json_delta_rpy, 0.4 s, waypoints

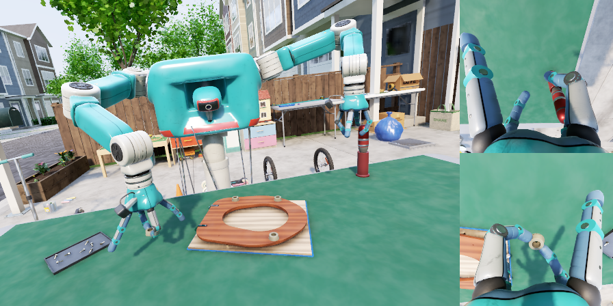R 544 -186 71, 0 0 -100, -85 -53 0, 20, tips 0 -18 111, 89 0 115, 0 16 111, -83 0 118. L 320 473 195, -1 0 -100, -68 -74 0, 37, tips 0 26 123, 95 0 110, 0 -25 123, -93 0 112. Base. Camera 1084 -16 382, -96 8 -25, 11 99 -12

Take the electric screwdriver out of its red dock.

{"right": {"position": {"x": 0.9, "y": 3.1, "z": -0.8}, "rotation": {"roll": 0.0, "pitch": 0.0, "yaw": 0.3}, "grip": 0.04, "thumb": {"thumb_x": 0.0, "thumb_y": 3.7, "thumb_z": -1.8}, "index": {"index_x": -0.1, "index_y": 0.0, "index_z": 0.3}, "middle": {"middle_x": 0.0, "middle_y": -5.7, "middle_z": -2.8}, "ring": {"ring_x": 0.3, "ring_y": 0.0, "ring_z": 0.2}}, "left": {"position": {"x": -0.2, "y": 3.3, "z": -0.2}, "rotation": {"roll": 0.0, "pitch": 0.0, "yaw": -0.1}, "grip": 0.30, "thumb": {"thumb_x": 0.0, "thumb_y": -0.2, "thumb_z": -0.1}, "index": {"index_x": 2.1, "index_y": 0.0, "index_z": -2.1}, "middle": {"middle_x": 0.0, "middle_y": -0.2, "middle_z": -0.2}, "ring": {"ring_x": -2.8, "ring_y": 0.0, "ring_z": -2.7}}, "base": {"forward": -2.9, "left": -2.6, "turn_left": 2.8}}
